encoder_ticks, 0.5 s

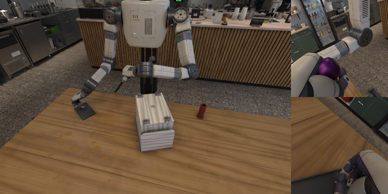R joints -1 12 -2 93 -28 -83 87, 456 -396 11, 10 -5 -99, 15 -99 6, 0, tips 18 41 105, 19 54 107, 7 43 68, -10 42 61, -22 40 55. L joints 32 19 -46 103 94 -85 -41, 329 -45 235, -44 -22 -87, 24 91 -35, 0, tips 36 -65 101, 20 -35 71, 6 -35 70, -9 -32 64, -22 -31 61. Torso joints 798. Base. Camera 1103 223 712, -77 -16 -62, -21 98 0
2040,2187,2025,3105,1732,1100,3041,0,18,41,105,19,54,107,7,43,68,-10,42,61,-22,40,55,2411,2264,1520,3221,3121,1079,1583,0,36,-65,101,20,-35,71,6,-35,70,-9,-32,64,-22,-31,61,798,0,0,2048

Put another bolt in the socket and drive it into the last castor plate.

2039,2188,2028,3123,1734,1085,3031,0,19,50,100,21,45,102,7,44,66,-10,42,58,-22,41,54,2411,2264,1520,3224,3120,1080,1584,0,33,-70,98,22,-42,53,7,-45,56,-11,-42,56,-22,-42,49,798,0,0,2048
